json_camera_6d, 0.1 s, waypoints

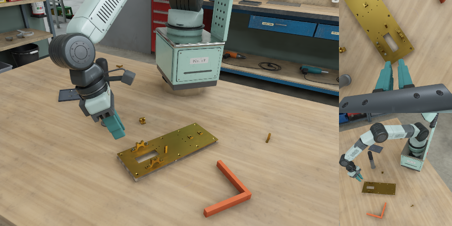R -132 45 642, 32 77 56, 20 52 -83, 16. Camera 506, 4 -85 -53
{"arm": {"position": [-0.132, 0.045, 0.642], "rotation": [0.928, -0.373, -0.010, 0.199, 0.519, -0.831], "gripper": 0.016}}

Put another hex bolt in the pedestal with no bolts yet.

{"arm": {"position": [-0.232, 0.020, 0.674], "rotation": [0.879, -0.232, -0.416, -0.259, 0.499, -0.827], "gripper": 0.011}}
